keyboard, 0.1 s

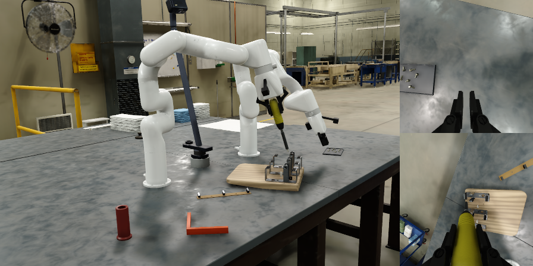R 298 201 1487, 26 96 -9, -90 28 34, 33. L 630 431 1879, 38 92 -5, -41 12 -90, 11. Camera 538, -1 19 98, 100 4 0

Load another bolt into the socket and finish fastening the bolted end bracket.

R> d1 f11 s1 x33 L> d6 f2 w6 q6
